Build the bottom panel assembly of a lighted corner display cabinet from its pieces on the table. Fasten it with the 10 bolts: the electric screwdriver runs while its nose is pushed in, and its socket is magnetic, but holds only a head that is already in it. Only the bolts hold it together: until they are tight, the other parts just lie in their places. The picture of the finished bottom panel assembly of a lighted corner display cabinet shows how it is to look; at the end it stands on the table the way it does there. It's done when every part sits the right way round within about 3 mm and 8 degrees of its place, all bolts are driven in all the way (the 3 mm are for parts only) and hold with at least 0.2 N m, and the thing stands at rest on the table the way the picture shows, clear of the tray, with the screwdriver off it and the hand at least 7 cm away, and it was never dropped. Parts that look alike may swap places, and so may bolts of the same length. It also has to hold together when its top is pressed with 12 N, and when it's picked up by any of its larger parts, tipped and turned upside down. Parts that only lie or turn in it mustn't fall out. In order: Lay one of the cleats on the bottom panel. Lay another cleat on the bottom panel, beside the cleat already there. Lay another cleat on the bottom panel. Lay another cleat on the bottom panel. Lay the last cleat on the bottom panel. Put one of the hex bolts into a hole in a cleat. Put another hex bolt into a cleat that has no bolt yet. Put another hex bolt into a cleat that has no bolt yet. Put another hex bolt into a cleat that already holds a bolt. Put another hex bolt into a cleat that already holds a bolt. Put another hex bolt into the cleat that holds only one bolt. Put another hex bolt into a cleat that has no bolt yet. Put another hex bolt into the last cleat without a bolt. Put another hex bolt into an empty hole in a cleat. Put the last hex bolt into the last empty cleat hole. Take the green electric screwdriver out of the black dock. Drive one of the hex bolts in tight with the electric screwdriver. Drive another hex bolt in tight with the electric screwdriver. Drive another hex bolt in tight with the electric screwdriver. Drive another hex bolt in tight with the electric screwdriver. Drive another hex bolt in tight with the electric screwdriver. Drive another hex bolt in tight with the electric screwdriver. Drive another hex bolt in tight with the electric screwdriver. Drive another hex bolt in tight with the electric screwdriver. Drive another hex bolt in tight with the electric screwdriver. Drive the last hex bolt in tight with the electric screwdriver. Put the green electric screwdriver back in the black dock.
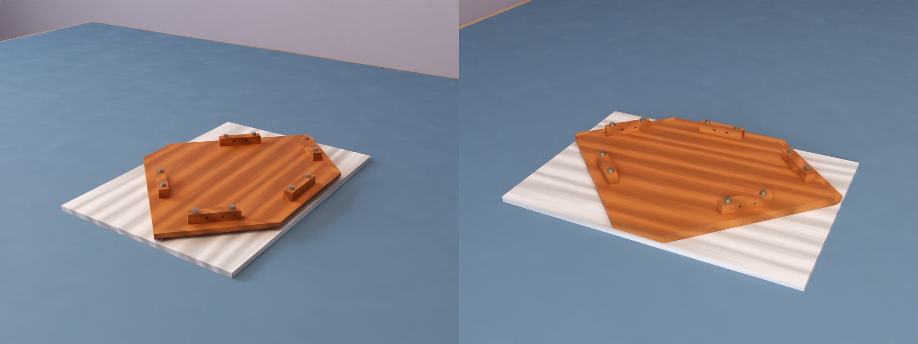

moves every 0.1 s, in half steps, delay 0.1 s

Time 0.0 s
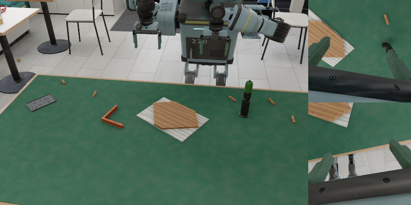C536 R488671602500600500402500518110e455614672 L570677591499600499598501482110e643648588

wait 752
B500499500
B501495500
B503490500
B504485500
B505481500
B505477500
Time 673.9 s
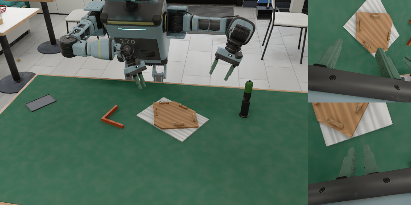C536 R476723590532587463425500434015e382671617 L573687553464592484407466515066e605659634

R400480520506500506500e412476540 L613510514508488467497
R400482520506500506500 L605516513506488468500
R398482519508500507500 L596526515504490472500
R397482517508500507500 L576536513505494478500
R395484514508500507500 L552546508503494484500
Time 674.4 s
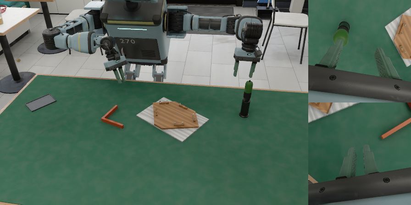C536 R449717596528591469425500434015e358665629 L603691557492599488400493503063e606659637

R393488515506500506500e427486570 L527554502
R394492518506500506500 L511562499501500496500e505510510
R397492521508500507500e441494578 L503562497501500498500
R396490519506500506500 L500556494
R396500520508500507500 L501556498
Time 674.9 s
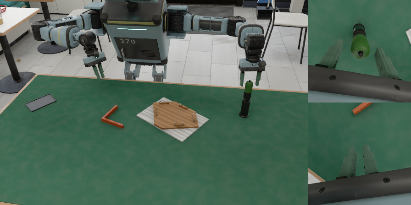C536 R420713601523594474425500434015e339662649 L610706558500599489400500501063e607662640

R396494519508500507500 L499538498
R405494517506500506500 L499524498
R416496514505500506500 L498514499
R436498510505500506500 L500506500
R456498507
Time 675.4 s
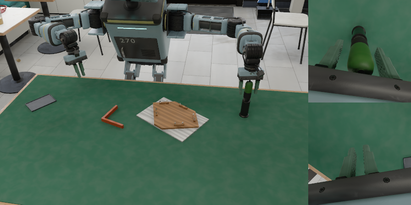C536 R394712606518596480425500434015e328663670 L610716557500599490400500501063e607663640

R478498504
hold
hold
hold
R500500500
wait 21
L500502500
L499502498
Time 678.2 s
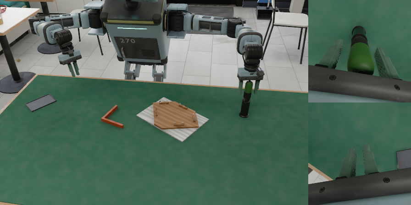C536 R388712607517597481425500434015e327663674 L610716557500599490400500501063e607663640

L499502496
hold
hold
L500500500500500500460
hold
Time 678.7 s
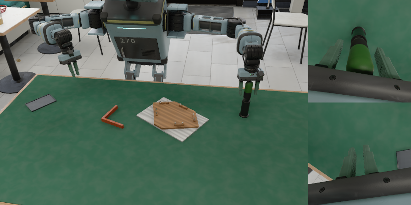C536 R388712607517597481425500434015e327663674 L610716557500599490400500501063e607663639

hold
hold
hold
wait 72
R502500499 L500498500
R510500495502502499500 L500492500
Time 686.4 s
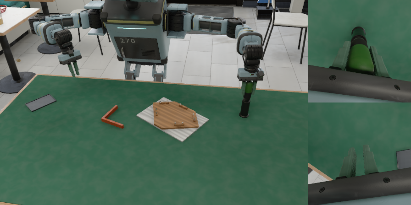C536 R388712607517597481425500434015e327663674 L610716557500599490400500501036e607663639

R522500488504506495503 L500480500
R545502476505510491500 L499460502
R567504466506514487496 L498442501
R584504459507516483500 L498434499
R593504455510518482500e541502420 L498432499
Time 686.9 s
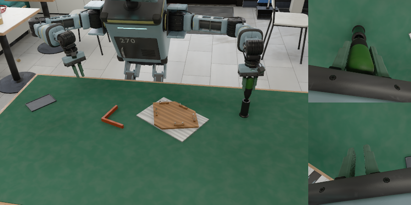C536 R397712602521596484421508440012e330664664 L610709557500599490400500500036e607662639

R595508456510520482500 L496432501
R596512454510520480497 L490434499
R593520455512518481500e551516430 L475446501
R594518453512518483500 L452456498e493492489
R596518454512518483500 L429472499
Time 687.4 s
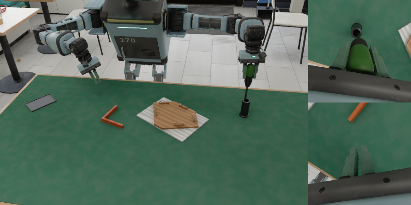C536 R423715589535593489414527456007e343667643 L607692557500599490400500500036e606658636

R595518456510518482500 L410482500
R594528458512518483500 L400494499
R593530457513518483503 L399494496
R591532455513516483503 L400498499
R589534454513516483489e574532462 L402500499
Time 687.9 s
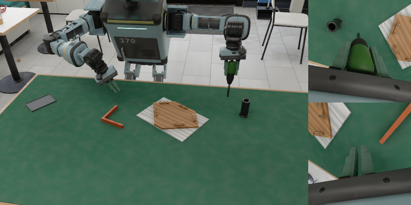C536 R449722577548587493414545476011e362674627 L583687556500599489400500500036e603657632

R589536454513516483500 L400502499e478488470
R587536455513516485500e584534471 L402504499
R581536460513516485500 L401504501500500500500e473490465
R572534461510514486500 L401508501
R556544475509510490500 L403514502
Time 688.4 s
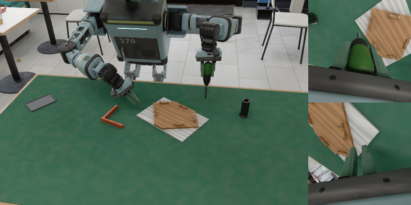C536 R474730564560580497420560496007e384683618 L555688556500599489400500500036e597653624

R543534482506506494500 L402506499500500500500
R528536490503504497500 L400512499
R518534495 L399516496e449490453
R511530497 L401520497
R509526499 L402524499
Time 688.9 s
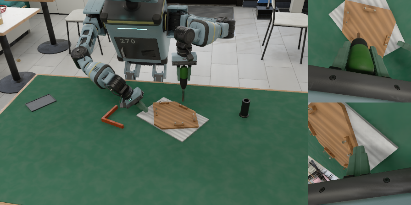C536 R485741560564577498423564504000e398690617 L528693556500599490400500500036e585652611

R504524499 L406528501
R505510497 L408522501e438498462
L418522502
L434524503
L458522502
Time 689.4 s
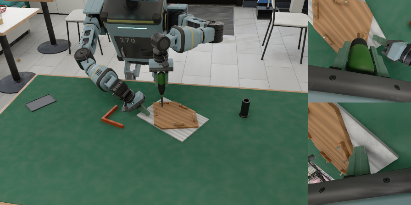C536 R487746560564577498423564504000e401692618 L504700556500599490400500500036e569653600

L479522502
L492520500
L499518498
L501512498
L500506500
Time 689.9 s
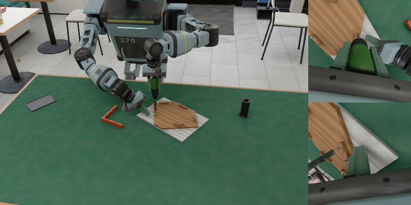C536 R487745560564577498423564503000e401692618 L496706556500599490400500500036e564655598

hold
hold
hold
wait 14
R500504500
R500508500
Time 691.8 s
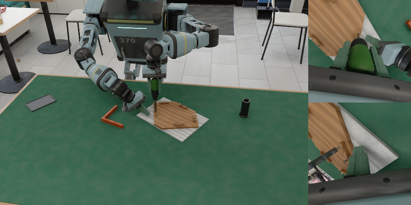C536 R487746560564577498423564503000e401692618 L496708556500599490400500500036e564656598

R499510502
R499510502
R499512502
hold
hold
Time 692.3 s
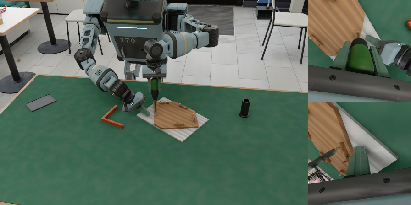C536 R487746560564576497424564503000e401693618 L496707556500599490400500500036e564656598

hold
hold
hold
hold
Re510534509
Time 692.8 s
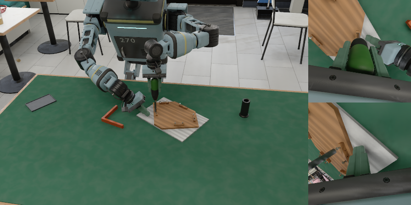C536 R487746560565576497424565503000e401693618 L496708556500599490400500500036e564656598

hold
hold
hold
hold
hold
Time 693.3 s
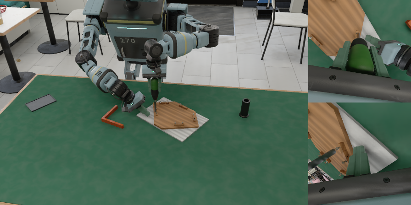C536 R487746560564576498424564503000e402697619 L496707556500599489400500500036e564656598

hold
hold
hold
hold
hold
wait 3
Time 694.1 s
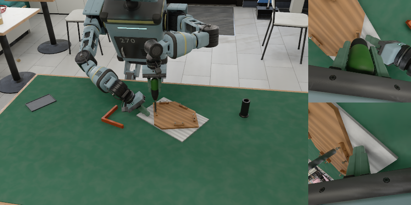C536 R487746560564576498424565503000e402697619 L496708556500599490400500500036e564656598

hold
hold
hold
hold
hold
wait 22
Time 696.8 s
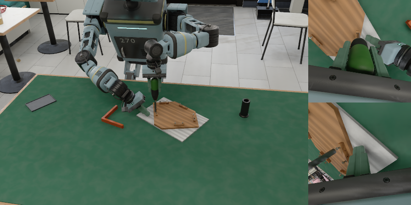C536 R487746560564576498424565503000e402697619 L496707556500599490400500500036e564656598

L502500501
L504502501
L506504500
L504506499
L502504501
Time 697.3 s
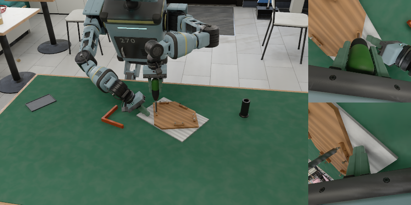C536 R487746560564576497424565503000e402697619 L497708556500599490400500500036e565657598

L502502501
hold
L501500498
hold
hold
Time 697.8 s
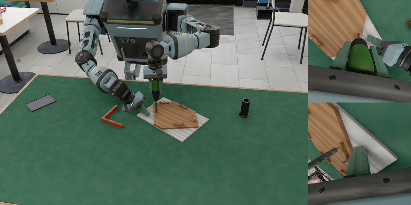C536 R487746560565576497424565503000e402697619 L497709556500599490400500500036e566657598

hold
hold
hold
hold
hold
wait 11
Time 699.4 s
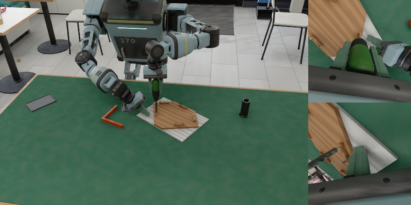C536 R487746560565576497424565503000e402697619 L497709556500599490400500500036e565657598

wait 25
L501502498
hold
L501504498
hold
L500504500
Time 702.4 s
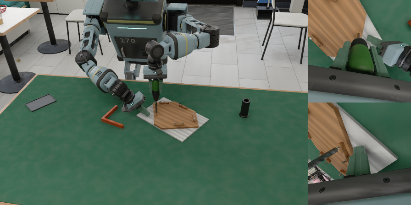C536 R487746560565576497424565503000e402697619 L497709556499599490400500500036e565657598

L502502501
L502502501
L502502501
hold
hold
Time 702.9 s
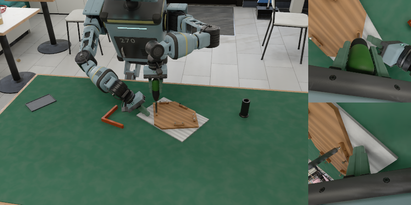C536 R487746560565576497424565503000e402697619 L497709556499599489400499500036e566657598

hold
hold
hold
hold
hold
Le497542495
